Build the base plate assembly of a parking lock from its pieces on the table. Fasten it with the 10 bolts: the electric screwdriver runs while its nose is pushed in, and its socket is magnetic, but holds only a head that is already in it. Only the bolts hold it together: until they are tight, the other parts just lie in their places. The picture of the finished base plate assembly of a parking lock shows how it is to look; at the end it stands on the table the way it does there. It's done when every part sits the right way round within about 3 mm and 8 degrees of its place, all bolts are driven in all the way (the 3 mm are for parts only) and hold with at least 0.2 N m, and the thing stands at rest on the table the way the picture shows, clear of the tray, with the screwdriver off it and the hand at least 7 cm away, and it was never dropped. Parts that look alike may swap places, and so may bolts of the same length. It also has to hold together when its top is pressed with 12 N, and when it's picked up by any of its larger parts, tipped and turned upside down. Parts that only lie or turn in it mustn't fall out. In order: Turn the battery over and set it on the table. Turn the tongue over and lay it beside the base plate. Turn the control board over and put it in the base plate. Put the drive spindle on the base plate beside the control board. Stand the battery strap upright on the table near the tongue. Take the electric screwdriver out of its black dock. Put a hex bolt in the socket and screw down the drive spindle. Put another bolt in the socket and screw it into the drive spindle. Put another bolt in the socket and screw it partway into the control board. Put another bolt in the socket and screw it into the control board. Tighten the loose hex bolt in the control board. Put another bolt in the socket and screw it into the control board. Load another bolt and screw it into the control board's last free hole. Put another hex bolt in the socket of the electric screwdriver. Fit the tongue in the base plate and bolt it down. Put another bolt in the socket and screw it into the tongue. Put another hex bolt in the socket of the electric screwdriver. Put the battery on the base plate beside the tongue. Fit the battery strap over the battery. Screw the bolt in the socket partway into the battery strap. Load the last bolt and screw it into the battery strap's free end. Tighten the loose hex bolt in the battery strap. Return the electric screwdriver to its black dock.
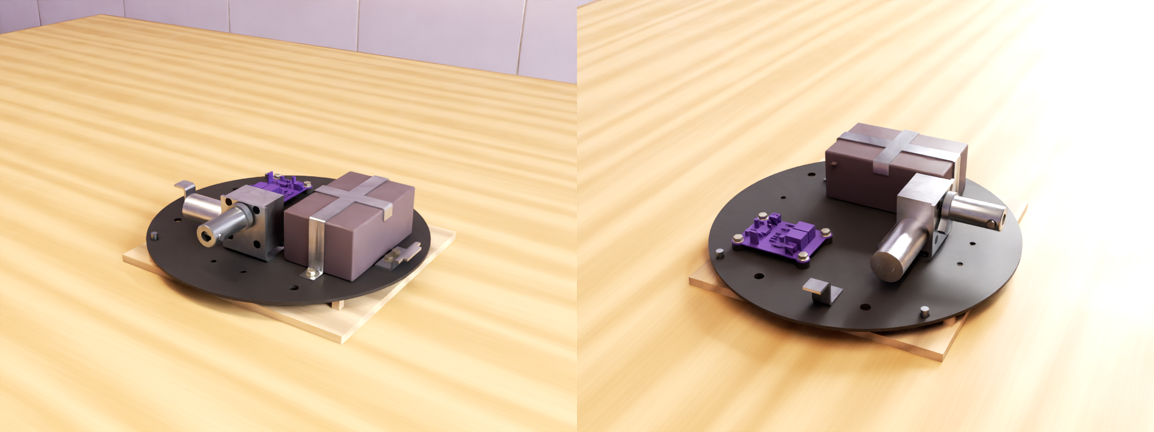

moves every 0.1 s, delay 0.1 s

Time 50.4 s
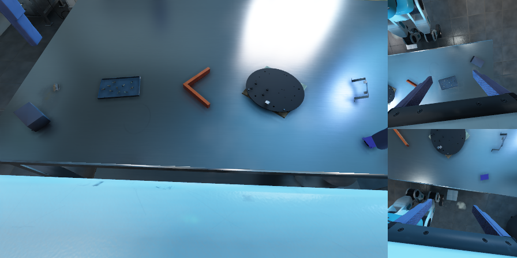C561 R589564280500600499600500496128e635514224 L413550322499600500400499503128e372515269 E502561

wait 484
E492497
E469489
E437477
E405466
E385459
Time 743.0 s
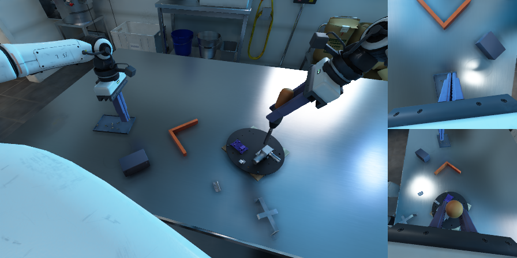C547 R556590349457588521546501589034e589530260 L436622373507599490489491401003e394539316 E533547

R498487492502500505500 L548498471495505485500
R495491486504500508500 L546500470496504486500
R491497479505500512500 L546499471497504485500
R488500474506500515500 L545498471497504485500
R488503471507500517500 L544498471497504485500e500499500
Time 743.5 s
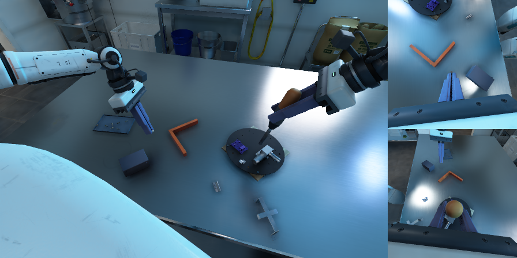C547 R552586340442576529547502588034e605532247 L465621355534592481476489403003e391540314 E533547

R488504470507500518500 L544499471497504485500
R490505470507500518500 L544499472497503485500
R491505470507499517500 L544499473498503485500
R490503471507499517500 L545498475498503485500
R489502472507500517500 L545498476498503485500
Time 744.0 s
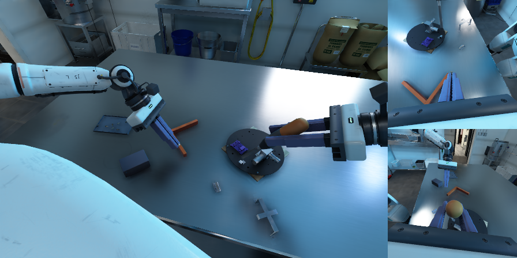C547 R546589324421548538545505589034e617550225 L490621340557578474467493406003e393543316 E533548

R490503476506500515500 L544499475499503485500
R491505480505499513500 L542500473500503486500e510509507
R490507487504499509500 L536505475499502489500
R490509494502499505500 L529509480499501492500
R491509499501499503500 L520513486500501495500
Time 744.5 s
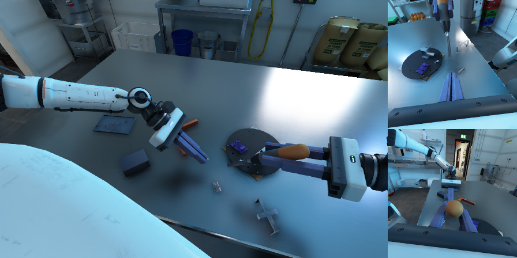C547 R541591315413528541544506589034e617562215 L510621327571564470462499408003e398548319 E533547

R492510501 L514514492
R494508502 L510511495500500499500
R496504501 L507506497
R498501500 L504503499
hold
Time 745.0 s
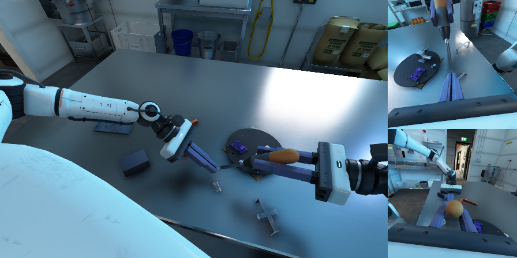C547 R538595315412526540543507590034e615566216 L517627323573561469461500408003e403553321 E533548

hold
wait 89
R500500500
R500502500
R500505500
R500507501
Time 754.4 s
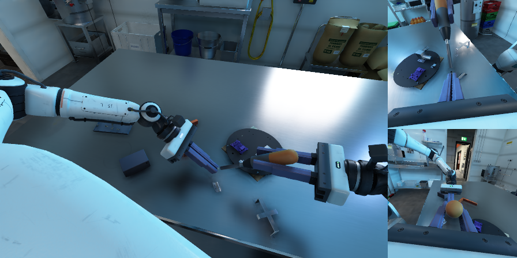C547 R538596315412526540543507590034e615566216 L517627323573561469461500408003e403553321 E533548

R499507501
R498506502
R497505502
R496504501 L500499499500500500509
R496505501 L501498499500500499509
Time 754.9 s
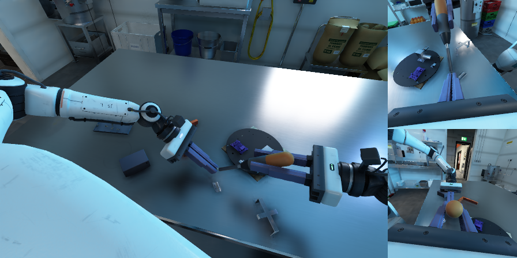C547 R537600316412526540543507590034e614568217 L517627323573561469461500408003e403553321 E533547

R496505500 L502498499500500499500
R496504500
hold
R498500500
hold
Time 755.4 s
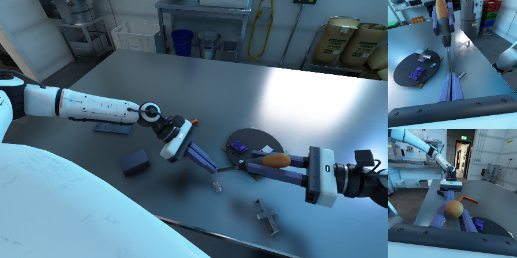C547 R536601316413527540544507590034e613569217 L517627323573561470462500408003e403553321 E533547

hold
R500497499
R502495498
R503491498
R504488498
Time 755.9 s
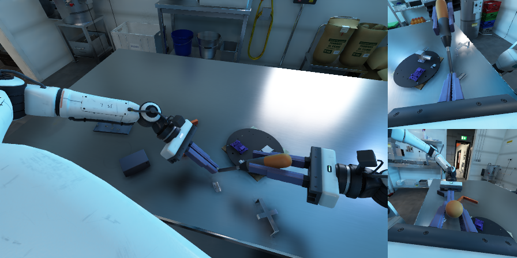C547 R537601316413527541544507590034e614568217 L517627323573561469461500408003e403553321 E533547

R504488498
R504492499
hold
R500498500
hold
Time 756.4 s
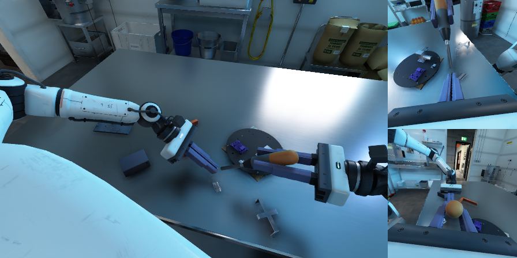C547 R538596315412526540543507590034e615566216 L517627323573561470461500408003e403553321 E533548

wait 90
R500500500
R499502501
R498503501
R498504500
R498505501500501500500
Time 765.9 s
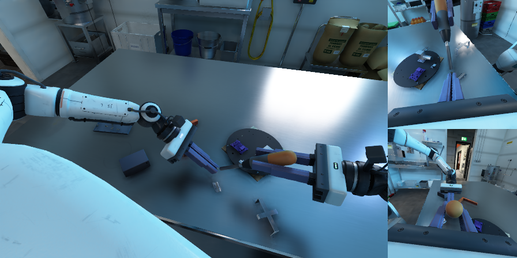C547 R537598316412526540543507590034e615567216 L517627323573561470461500408003e403553321 E533548

R497505502
R497505501
R497505501
R497505500
R497504500
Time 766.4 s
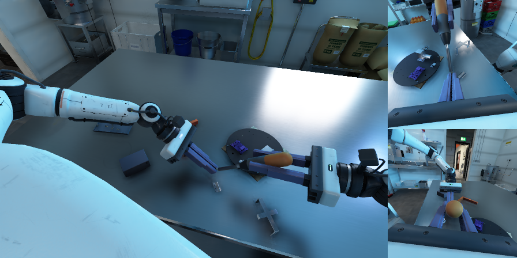C547 R536600316413526541544507589034e614568217 L517628323573562470462500408003e403553321 E533547

hold
hold
R498502500
hold
R499501500
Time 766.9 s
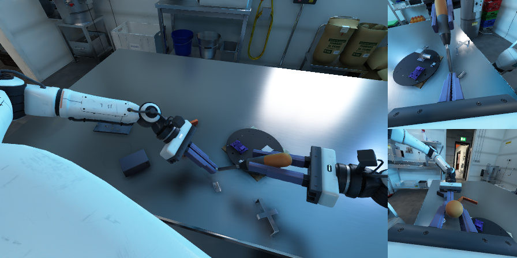C547 R536600316413526541544507589034e613569217 L517628324573562470462500408003e403553321 E533547

R501499499
R502496498
R503492498 L501498499500500500509
R504490499
R503491499
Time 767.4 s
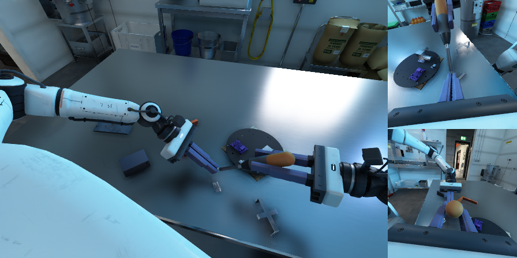C547 R538598316413527541544507589034e615567216 L517627323573561470461500408003e403553321 E533547

R501494499
R500497500
hold
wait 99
R500500499
R500502499
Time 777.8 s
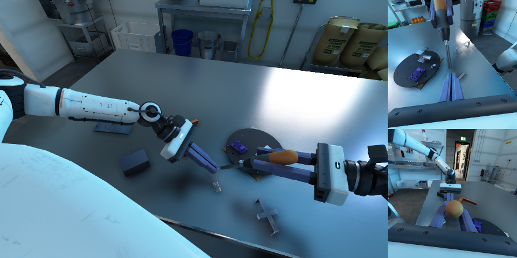C547 R538597316413526541544507589034e615566216 L517627323573561470461500408003e403553321 E533548

R499504499
R497505500
R497505500
R498505500
R498504501 L500500500
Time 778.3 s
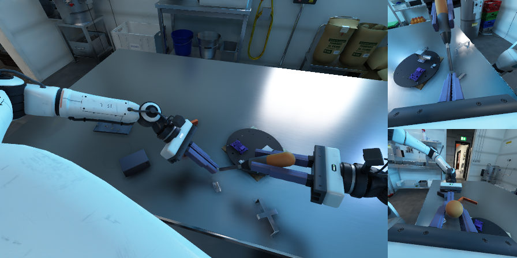C547 R537599315413526541544507590034e614568216 L517627323573561470461500408003e403553321 E533548

R497503501
R497503501
hold
R498501500
R498501500
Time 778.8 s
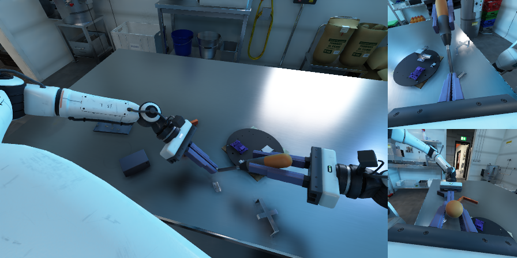C547 R536601316413526541544507590034e614569217 L517627323573562470462500408003e403553321 E533547

hold
hold
R499498500
R500495499
R503492498
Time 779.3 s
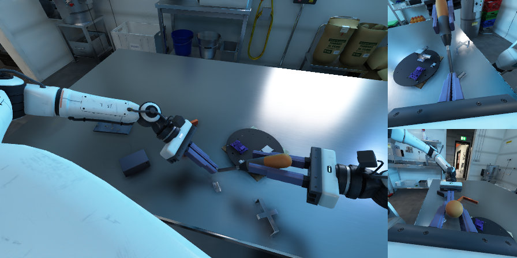C547 R536600316413527541544507589034e614568216 L517627323573562470462500408003e403553321 E533547

R505490498
R505490499
R503491498
hold
R500498500
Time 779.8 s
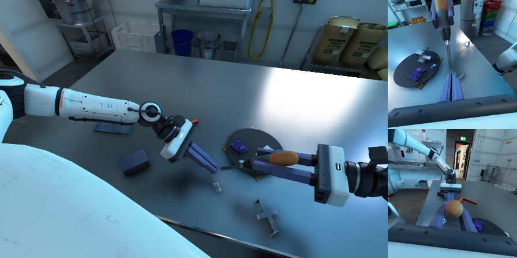C547 R538596315413526541544507589034e615566215 L517627323573561470461500408003e403553321 E533547

hold
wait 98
R499500501
R497502501
R495504502
R494505502
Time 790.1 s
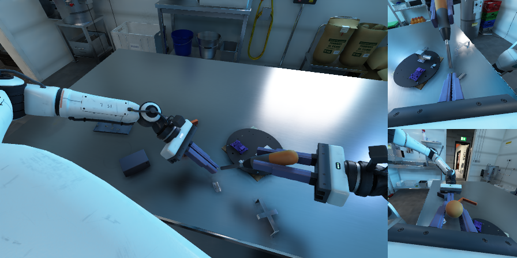C547 R538597315413526541544507589034e615566216 L517627323573561470462500408003e403553321 E533547

R494505503
R495504503
R495504502
R495505502
R495504502
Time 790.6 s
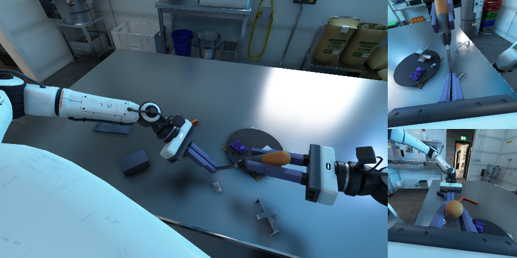C547 R535599317413527541544507590034e614568218 L517627323573562470462500408003e403553321 E533548

R495503501
L503496498
L503496498499500498509
hold
R499502500 L504496498500500498500
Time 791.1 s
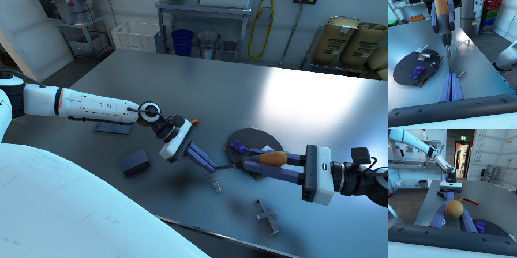C547 R534600317413526541544507590034e613568218 L516628324572562470462500408003e403553321 E533547

R500500499
R501499499
R502498498
R502498498
hold
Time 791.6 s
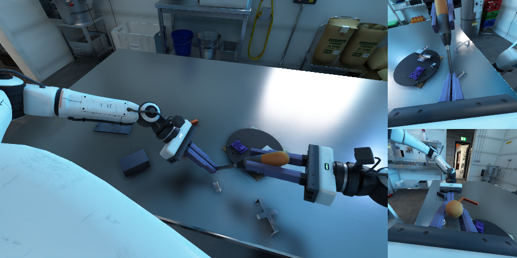C547 R535599316413526541544507589034e614568217 L517627323573561470462500408003e403553321 E533548

hold
hold
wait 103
L501500500500500500514
L501500500500500500507
hold
